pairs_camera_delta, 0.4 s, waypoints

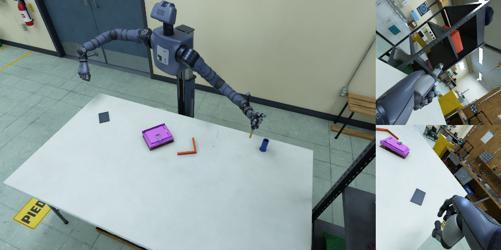R -765 -349 1809, 0 70 72, 11 71 -70, 2, tips 18 35 107, 19 59 108, 6 43 74, -10 40 66, -21 39 60. L 384 -3 1364, -43 57 -70, -90 -28 33, 0, tips 65 -96 80, 22 -32 65, 5 -29 62, -11 -28 61, -28 -37 71. Base. Camera 2042, 0 -70 -71

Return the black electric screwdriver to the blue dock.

R: position x=+0 y=+0 z=+0 grip=-1 thumb thumb_x=+0 thumb_y=+0 thumb_z=+0 index index_x=+0 index_y=+0 index_z=+0 middle middle_x=-1 middle_y=+0 middle_z=+1 ring ring_x=+0 ring_y=+0 ring_z=-1 little little_x=+1 little_y=+0 little_z=-1 | L: position x=+124 y=+10 z=+5 rotation rx=-0.7 ry=-10.4 rz=-12.5 thumb thumb_x=-1 thumb_y=-1 thumb_z=+0 index index_x=+0 index_y=-3 index_z=-3 middle middle_x=+1 middle_y=-4 middle_z=-4 ring ring_x=+0 ring_y=-1 ring_z=-4 little little_x=+0 little_y=+0 little_z=-2 | base forward=+0 left=+0 turn_left=+0.0
